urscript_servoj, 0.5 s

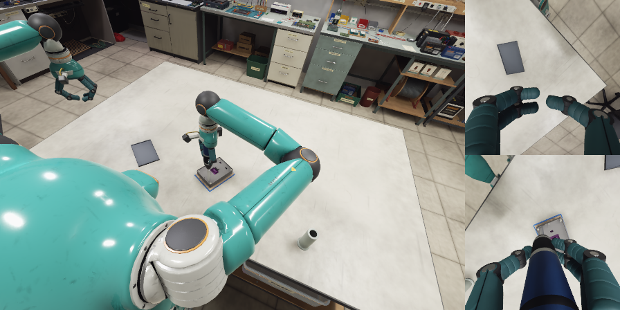R joints 86 46 -61 111 86 -97 37, 414 -76 949, 2 1 -100, 71 71 2, 27, tips 0 -22 145, 12 21 146, -12 22 146. L joints 47 96 -16 110 103 -103 -18, 378 419 1052, 0 1 -100, -64 77 1, 9, tips 0 14 129, 12 -12 130, -12 -12 130. Torso joints 466. Base. Camera -33 -307 1530, 64 20 -74, 38 -92 8
servoj([1.4989, 0.8036, -1.0590, 1.9419, 1.4949, -1.6964, 0.6414]) # right
rq_move(201) # right
set_thumb([0.000, -0.022, 0.145]) # right
set_index([0.012, 0.021, 0.146]) # right
set_middle([-0.012, 0.022, 0.146]) # right
servoj([0.8234, 1.6743, -0.2858, 1.9185, 1.7904, -1.7952, -0.3065]) # left
rq_move(237) # left
set_thumb([0.000, 0.014, 0.129]) # left
set_index([0.012, -0.012, 0.130]) # left
set_middle([-0.012, -0.012, 0.130]) # left
set_torso([0.466])
set_base([0.000, 0.000, 0.0000])

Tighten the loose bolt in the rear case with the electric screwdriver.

servoj([1.5796, 0.6300, -1.0854, 1.7385, 1.4682, -1.7042, 0.6234]) # right
rq_move(231) # right
set_thumb([0.000, 0.008, 0.130]) # right
set_index([0.012, -0.002, 0.136]) # right
set_middle([-0.012, -0.004, 0.135]) # right
servoj([0.8219, 1.6731, -0.2875, 1.9200, 1.7894, -1.7944, -0.3053]) # left
set_middle([-0.012, -0.013, 0.130]) # left
